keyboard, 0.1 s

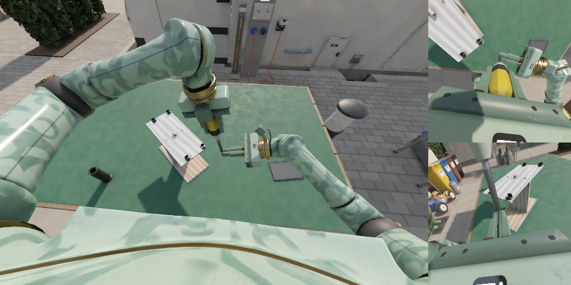R 40 456 254, -94 34 9, 9 0 100, 2. L 0 321 258, 21 98 -1, 97 -21 -8, 33. Base. Head 5 57. Camera 676, 0 84 55, 100 0 0

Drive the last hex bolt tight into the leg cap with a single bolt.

R> x2 L> f1 s1 x33
